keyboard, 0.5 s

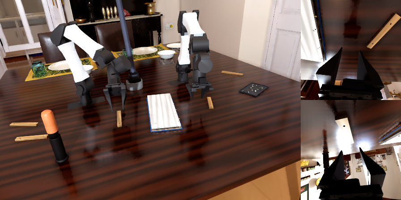R -186 490 873, 10 68 -72, 99 1 15, 47. L 184 476 918, 0 99 -15, 100 1 10, 47. Camera 542, -3 46 89, 100 7 0

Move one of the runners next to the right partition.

R> a1 f20 w4 k1 l1
